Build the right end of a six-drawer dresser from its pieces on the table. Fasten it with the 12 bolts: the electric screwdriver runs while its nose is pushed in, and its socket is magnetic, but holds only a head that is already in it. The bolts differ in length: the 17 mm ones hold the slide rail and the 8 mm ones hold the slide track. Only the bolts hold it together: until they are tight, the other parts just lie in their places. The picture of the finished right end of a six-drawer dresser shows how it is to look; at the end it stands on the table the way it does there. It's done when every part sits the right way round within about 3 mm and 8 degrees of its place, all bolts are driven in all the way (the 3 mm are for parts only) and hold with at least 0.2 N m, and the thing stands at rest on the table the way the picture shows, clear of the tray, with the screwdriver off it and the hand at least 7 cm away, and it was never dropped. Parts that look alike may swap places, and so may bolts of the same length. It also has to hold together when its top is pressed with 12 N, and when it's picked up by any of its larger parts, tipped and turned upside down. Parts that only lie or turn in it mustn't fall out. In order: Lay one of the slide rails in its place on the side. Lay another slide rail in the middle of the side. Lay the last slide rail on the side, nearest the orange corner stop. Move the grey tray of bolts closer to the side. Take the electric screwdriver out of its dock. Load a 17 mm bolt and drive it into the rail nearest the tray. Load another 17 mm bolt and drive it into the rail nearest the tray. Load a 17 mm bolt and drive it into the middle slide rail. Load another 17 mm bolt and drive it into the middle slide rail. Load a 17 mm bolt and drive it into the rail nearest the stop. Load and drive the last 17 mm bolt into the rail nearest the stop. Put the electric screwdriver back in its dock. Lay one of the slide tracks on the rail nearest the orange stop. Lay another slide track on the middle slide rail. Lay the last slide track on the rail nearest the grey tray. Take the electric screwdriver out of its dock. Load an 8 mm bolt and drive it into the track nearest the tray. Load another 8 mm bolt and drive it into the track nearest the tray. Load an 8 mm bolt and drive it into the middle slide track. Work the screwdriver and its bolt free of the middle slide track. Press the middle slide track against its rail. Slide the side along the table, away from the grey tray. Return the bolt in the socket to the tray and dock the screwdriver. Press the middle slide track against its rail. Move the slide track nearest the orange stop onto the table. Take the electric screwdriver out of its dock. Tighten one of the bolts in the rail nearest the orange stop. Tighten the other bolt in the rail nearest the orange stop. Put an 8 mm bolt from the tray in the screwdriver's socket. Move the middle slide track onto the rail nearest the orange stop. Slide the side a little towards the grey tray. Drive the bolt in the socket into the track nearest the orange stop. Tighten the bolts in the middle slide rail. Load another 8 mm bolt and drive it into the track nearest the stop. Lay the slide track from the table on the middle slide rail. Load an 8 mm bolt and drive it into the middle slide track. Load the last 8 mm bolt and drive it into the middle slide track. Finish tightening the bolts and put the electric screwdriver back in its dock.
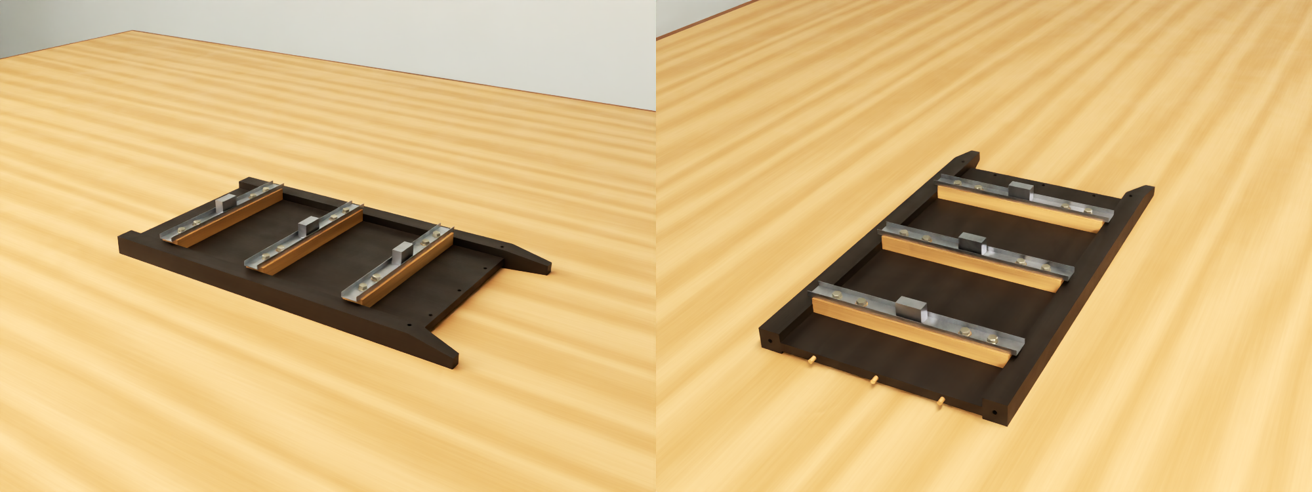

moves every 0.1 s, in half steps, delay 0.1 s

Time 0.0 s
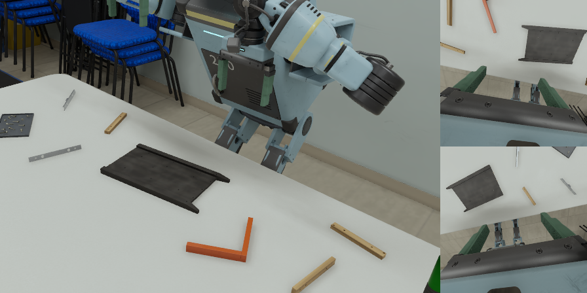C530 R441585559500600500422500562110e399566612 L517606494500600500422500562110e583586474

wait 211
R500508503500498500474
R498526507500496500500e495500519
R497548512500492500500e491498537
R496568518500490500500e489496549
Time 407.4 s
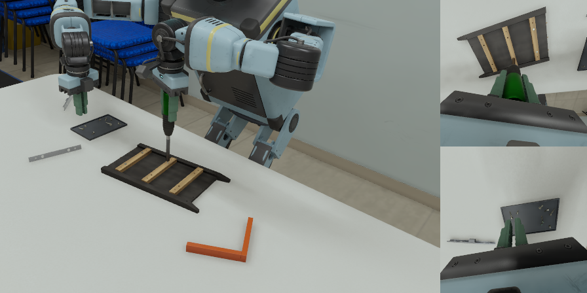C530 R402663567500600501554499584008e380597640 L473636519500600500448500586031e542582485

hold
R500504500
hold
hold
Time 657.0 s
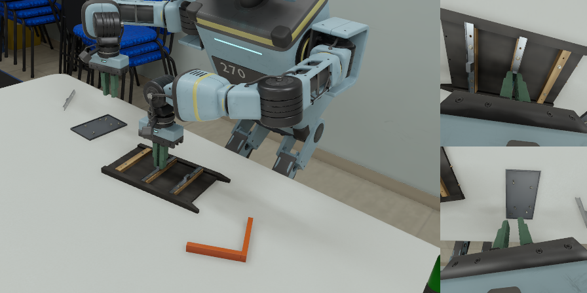C530 R423648575501600500408500540019e403603648 L469669512499600499414500550007e536600477

L500500500
L502502499
L500502500500502500500
L497500500500506500500
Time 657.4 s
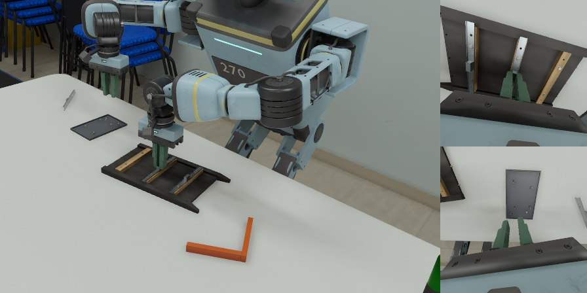C530 R423648575501600500408500540019e403603648 L469669512500600499412500548007e536600477

L499500498
L502502499
L500502500
L501502502500498500500
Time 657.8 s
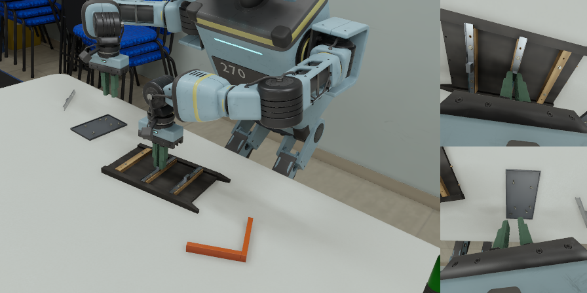C530 R423648575501600500408500540019e403603648 L469669511499600499414500550007e536600477

L500502503
hold
hold
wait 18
L498500501500500500515
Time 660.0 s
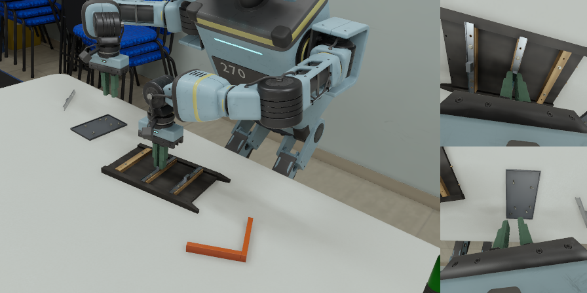C530 R423648575501600500408500540019e403603648 L469669512500600499413500550007e536600477

hold
L500500500
hold
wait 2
L500496500
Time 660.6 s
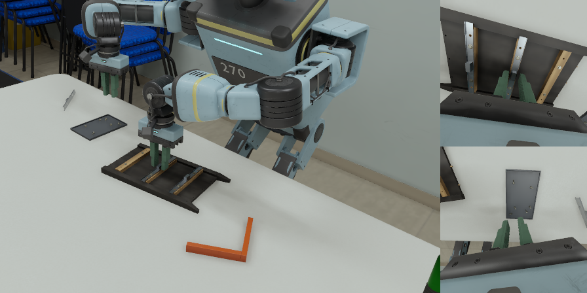C530 R423648575501600500408500540019e403603648 L469669512500600499413500550022e536600477

L500478500
L499458498
L502450499
L504456502
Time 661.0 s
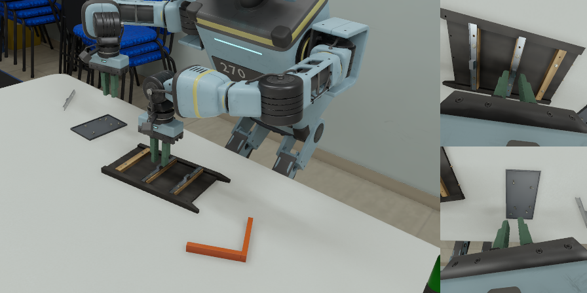C530 R423648575501600500408500540019e403603648 L468665511499600499413500550022e536598477

L501474502
L500492500
hold
L500500500
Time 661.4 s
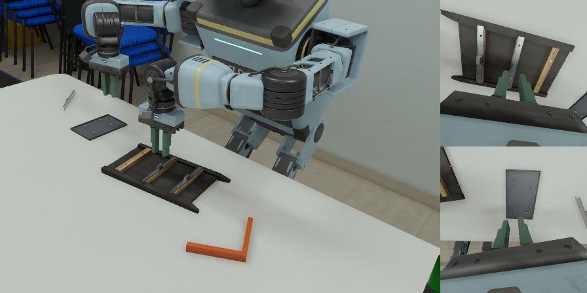C530 R423648575501600500408500540019e403603648 L469659512500600499413500550022e537595477

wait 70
R498500501500502500540
R492504509500516500540
R482508517500534500540
R470512526500554500531
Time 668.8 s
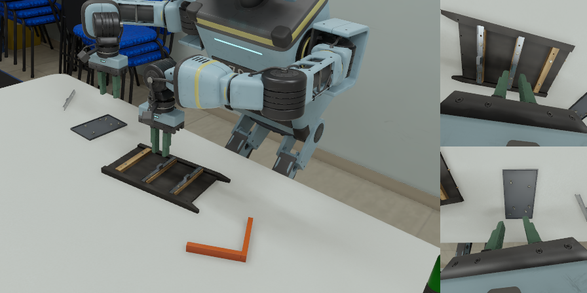C530 R422649576501600501412500548046e403603649 L469659512500600499413500550022e537595477

R461514534500570500500
R456514541501578502500
R455512543501580502500
R457514542500582500500
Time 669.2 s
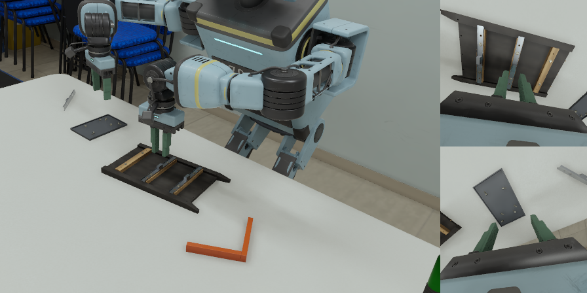C530 R414652584500600501448499585070e406602658 L469659512500600499413500550022e537595477

R458514541500582500500
R457514539500582500500
R456514538498582501500
R454516539500582500500
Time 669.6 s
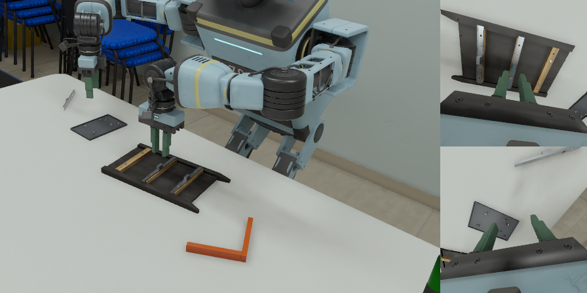C530 R405655592501600501506499600070e410600668 L469659512500600499413500550022e537595477

R451514541500582500500
R451514541500582500500
R451516541501582502500
R454514539501582502500
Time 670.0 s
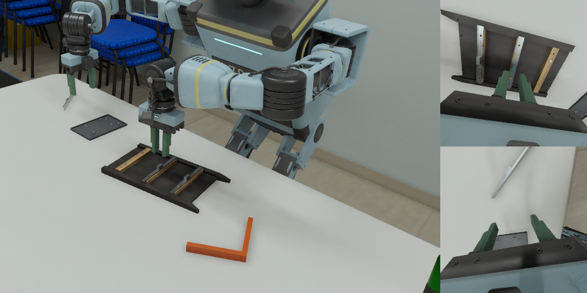C530 R394658601501600500563499578070e414598674 L469659512500600499413500550022e537595477

R454510539500582500500
R456510538500580500500e512500516
R459514535500576500500 Le498492501
R467512529500562500500e507502509
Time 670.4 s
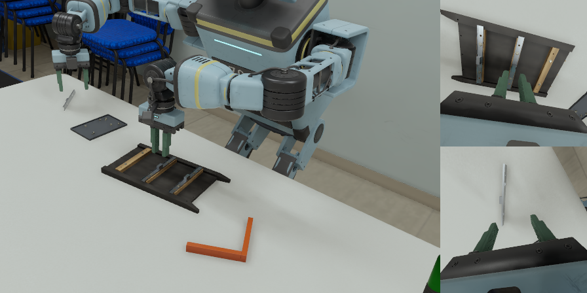C530 R385661609501600500596499528070e417597678 L469659512500600499413500550022e537596477

R475506523500544503500
R487506513501524502500
hold
hold
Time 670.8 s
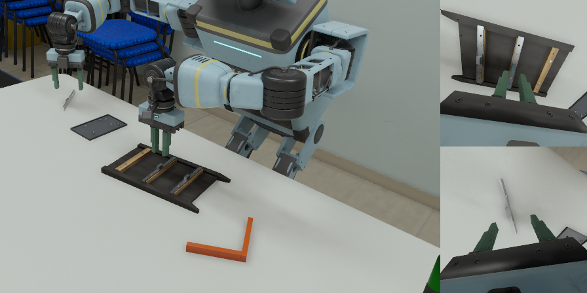C530 R380662613501600500600499500070e418597680 L469659512500600499413500550022e537595477

hold
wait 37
R499504506500500500460
R497514515500500500460
R495522529500498500461
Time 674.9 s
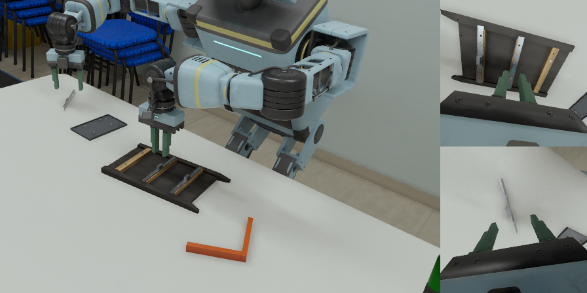C530 R380663613501600500600499500066e418597680 L469659512500600499413500550022e537595477

R495526545
R496526549500498500500
R497524541500498500500
R497518525
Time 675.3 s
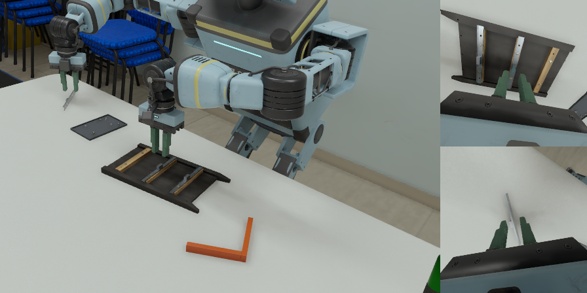C530 R379668622501600500600499501027e421594683 L469659512500600499413500550022e537595477

R499510511
hold
hold
hold
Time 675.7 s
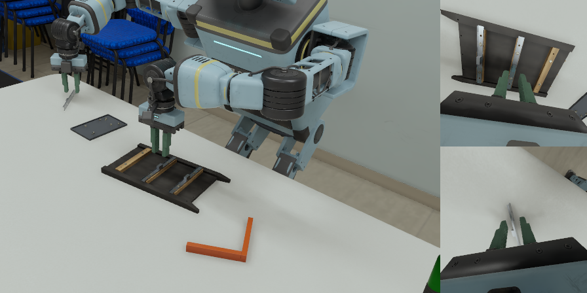C530 R379670625501600500600499502027e422593685 L469659512500600499413500550022e537595477

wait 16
R498506501
R496514501
R497520500
R499522498
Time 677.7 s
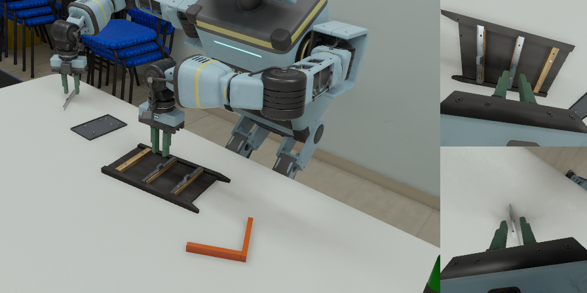C530 R378672625501600500600499502027e422593684 L469659512500600499413500550022e537595477

R499516498
hold
R500502500
R501500502500498500473
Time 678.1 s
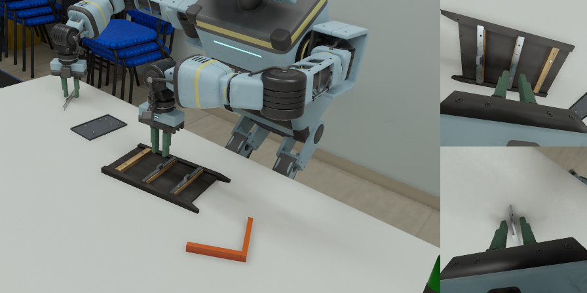C530 R378675625501600500600499502027e421594683 L469659512500600499413500550022e537595477

hold
hold
R499500498
hold
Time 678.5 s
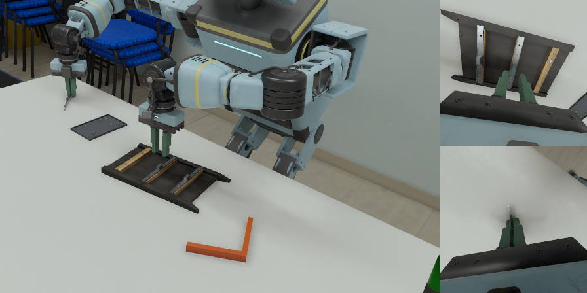C530 R378675625501600500600499503003e421594684 L469659512500600499413500550022e537595477

hold
hold
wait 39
R500494500 L500498500501500502504
R500476500 L500494497512504508500
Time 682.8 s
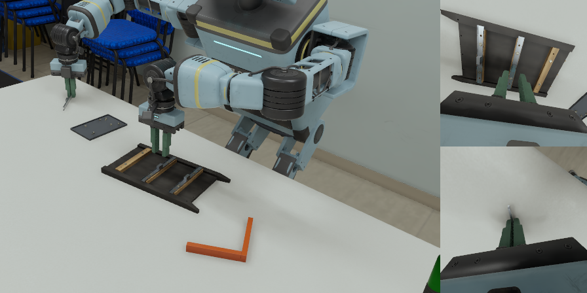C530 R378675625501600500600499503003e421594683 L469659512500600499413500550022e537595477

R503456498 L502490496526508520500
R516436485500492500500 L507484492541514532500
R529430469500480500500 L511476491552518543500
R540446448500466500500 L510468490555520550500
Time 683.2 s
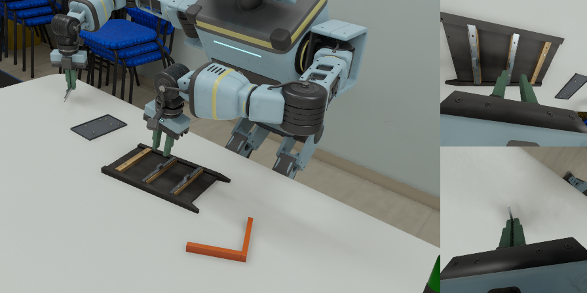C530 R380664623500600500600500507003e423593685 L469656511483596522420474553026e547600471

R549470430500456500500 L510464490556518555500e610572481
R556482420502452499500 L510464490555516556500
R559484417500450497500 L511462488555514559500
R560484414499450498500 L511460488554512562500
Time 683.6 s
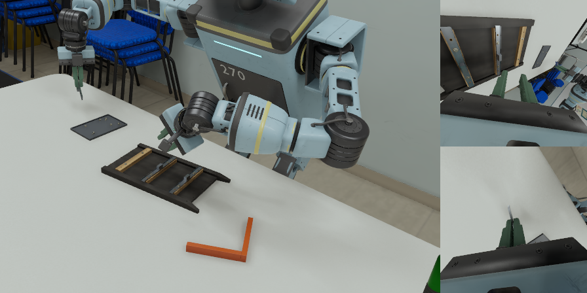C530 R391657608500600501592499539003e419595681 L472648509455566560447426541026e571615466

R558482413500450500500 L507462489549510558500
R557482411500450500500 L502476499531506539500
R559484410499450498500e458530418 L495488507516502520500
R558484413499450498500 L492492512512502511500e496516508
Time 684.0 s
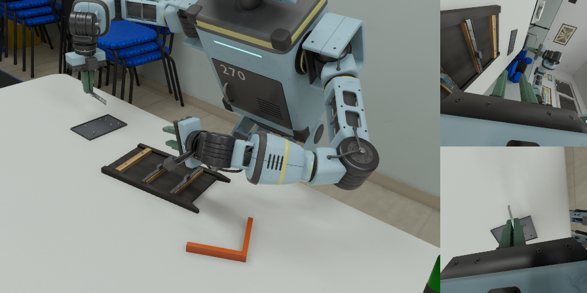C530 R404654589500600500571499570003e410603668 L473642507443528577479404519026e581633471

R555484415500450500500 L492492512510502510500
R554484414500450500500 L493492511509500511500
R553484412500452500500 L495496509507500509500
R552480415500452500500 L496494508507500509500
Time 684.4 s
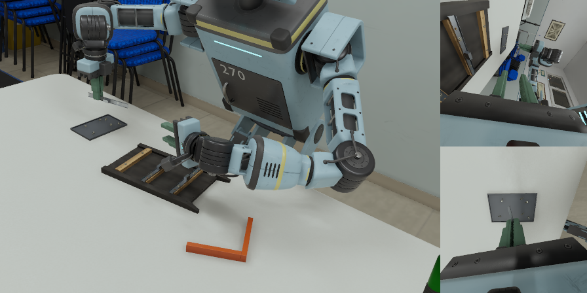C530 R416650570500600501540499591003e403608648 L471640510441518579486402512026e580636473

R554480416500450500500 L495494507507502509500
R555480415499450498500e496488396 L496494508506502508500
R557480414499450498500e503476398 L496496508506500508500
R560478414500450500500e509466396 L495498509505500506500
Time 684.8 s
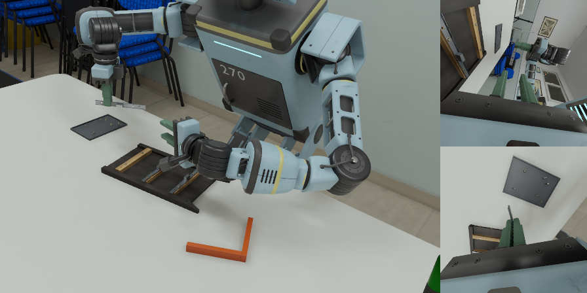C530 R427646552500600501504499600003e401609625 L470639511441511580492401508026e579640475

R563480412498452501500 L493500511
R564484413497452500500e523468400 L492502512502500503500
R562484417499452498500e530462407 L492496512502500503500
R560488424500454500500 L493500511
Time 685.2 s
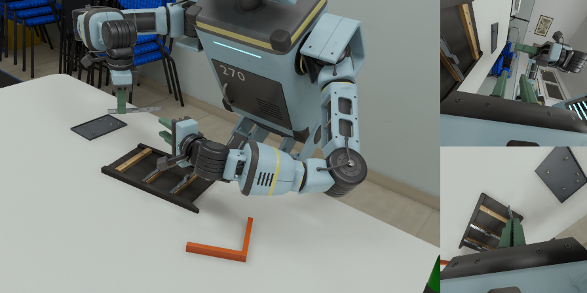C530 R441642533500600501468499595003e404602602 L469639514441507580496400505026e578643476

R559494433498458501500 L495500507501500502500
R550502447500466500500 L497506505
R537500463499478498500 L497500505501500502500
R521500481499490498500
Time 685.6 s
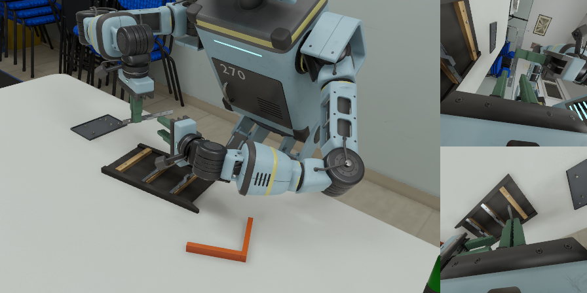C530 R452641520500600501443499582003e412599585 L468639515441505580497400504026e577643478

hold
hold
hold
hold
hold
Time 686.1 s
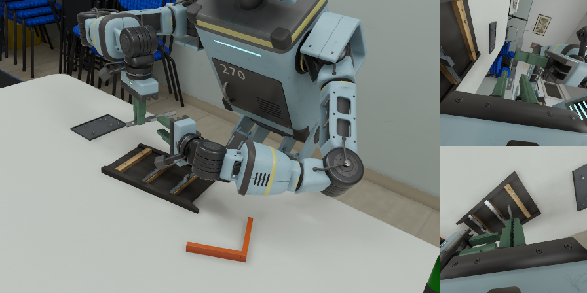C530 R454641519500600501441500581003e414599583 L468639515441505581497400504026e577643478

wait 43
L495500504
L487500516502500499500
L480502526
L480502526502498499500
